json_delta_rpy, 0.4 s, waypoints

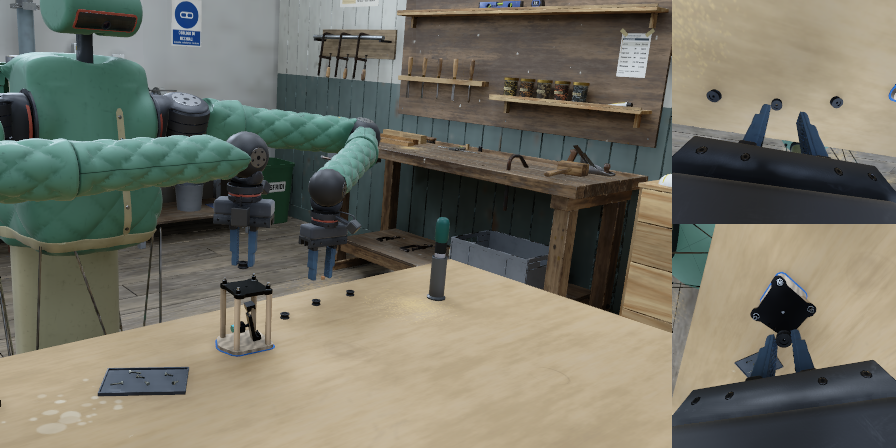R 612 106 949, 0 0 -100, 70 71 0, 21. L 516 383 846, 0 -4 -100, 0 -100 4, 38. Camera 1699 -584 1344, -74 63 -24, 64 77 5

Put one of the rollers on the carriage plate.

{"right": {"position": {"x": -0.1, "y": 0.2, "z": 0.1}, "grip": 0.00}, "left": {"position": {"x": -1.3, "y": 7.0, "z": -22.4}, "rotation": {"roll": 2.5, "pitch": -0.2, "yaw": 0.0}}}
